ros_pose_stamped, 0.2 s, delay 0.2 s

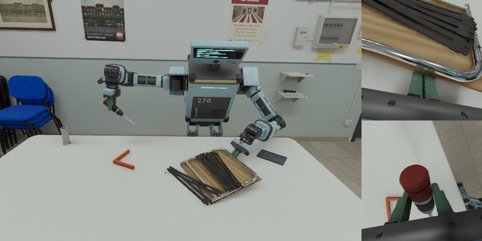R 343 -623 255, -9 -13 -99, -97 22 6, 37. L 535 51 21, 35 -65 -67, -87 -49 1, 2. Base. Camera 1504 -263 654, -92 3 -38, 3 100 2
right_pose: {position: {x: 0.3429, y: -0.6235, z: 0.2547}, orientation: {x: 0.623, y: -0.778, z: 0.022, w: 0.077}}
right_gripper: {position: 0.0372}
left_pose: {position: {x: 0.5355, y: 0.0506, z: 0.0209}, orientation: {x: 0.791, y: -0.461, z: 0.344, w: 0.210}}
left_gripper: {position: 0.0016}
base: {forward: 0.0000, left: 0.0000, turn_left: 0.000}

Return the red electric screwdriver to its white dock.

right_pose: {position: {x: 0.3356, y: -0.7201, z: 0.2669}, orientation: {x: 0.604, y: -0.768, z: 0.104, w: 0.185}}
right_gripper: {position: 0.0000}
left_pose: {position: {x: 0.5356, y: 0.0504, z: 0.0216}, orientation: {x: 0.791, y: -0.460, z: 0.344, w: 0.211}}
left_gripper: {position: 0.0000}
base: {forward: 0.0000, left: 0.0000, turn_left: 0.001}
